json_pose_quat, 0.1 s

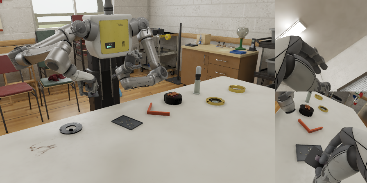R 509 -369 199, -15 12 -98, 31 95 7, 1, tips 18 38 123, 19 64 124, 7 48 71, -11 45 63. L 533 -91 325, 100 0 0, 0 0 -100, 26, tips 15 -30 134, 26 -71 136, 7 -72 135, -11 -43 71. Base. Camera 1480 -739 583, -78 52 -35, 56 83 -2
{"right": {"position": [0.509, -0.369, 0.199], "rotation": [0.086, -0.152, -0.983, -0.050], "gripper": 0.001, "thumb": [0.018, 0.038, 0.123], "index": [0.019, 0.064, 0.124], "middle": [0.007, 0.048, 0.071], "ring": [-0.011, 0.045, 0.063]}, "left": {"position": [0.533, -0.091, 0.325], "rotation": [0.502, -0.499, 0.500, -0.500], "gripper": 0.026, "thumb": [0.015, -0.030, 0.134], "index": [0.026, -0.071, 0.136], "middle": [0.007, -0.072, 0.135], "ring": [-0.011, -0.043, 0.071]}, "base": [0.000, 0.000, 0.000]}

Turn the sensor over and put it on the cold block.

{"right": {"position": [0.521, -0.338, 0.217], "rotation": [0.082, -0.133, -0.986, -0.051], "gripper": 0.000, "thumb": [0.018, 0.044, 0.121], "index": [0.019, 0.058, 0.121]}, "left": {"position": [0.533, -0.091, 0.324], "thumb": [0.016, -0.029, 0.134], "index": [0.026, -0.071, 0.135], "ring": [-0.011, -0.043, 0.072]}}
